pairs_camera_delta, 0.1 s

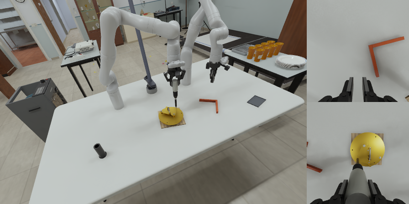R 136 -124 896, 13 76 63, -98 18 -1, 37. L 438 -171 1041, 14 77 62, -51 59 -62, 17. Camera 749, -14 -77 -63

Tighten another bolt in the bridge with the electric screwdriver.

R: position x=+0 y=+1 z=+1 rotation rx=+0.0 ry=+0.0 rz=-0.1 grip=-10
